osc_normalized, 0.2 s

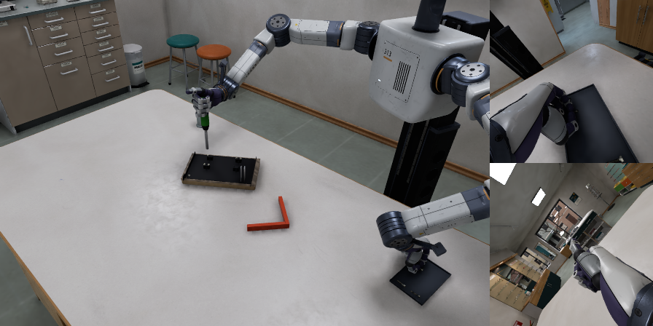R 716 -195 283, 19 98 5, 98 -19 3, 0, tips 54 100 78, 23 34 62, 5 29 64, -11 31 69, -28 42 75. L 323 439 -1, -9 23 -97, 94 35 0, 0, tips 18 -39 106, 20 -52 108, 6 -44 66, -10 -40 59, -21 -40 53. Base. Camera 1034 867 856, -32 -74 -59, -92 39 0

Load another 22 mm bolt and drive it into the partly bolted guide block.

[0.000, 0.000, 0.000, 0.000, 0.000, 0.000, 1.00, 0.000, 0.000, 0.000, 0.000, 0.000, 0.000, 0.000, 0.000, 0.000, 0.000, 0.000, 0.000, 0.000, 0.000, 0.000, 0.001, 0.001, 0.072, 0.000, 0.000, 0.000, 1.00, 0.000, 0.000, 0.000, 0.000, 0.000, 0.000, 0.000, 0.000, -0.017, 0.000, -0.006, -0.009, 0.000, -0.002, -0.008, 0.000, 0.000, 0.000]
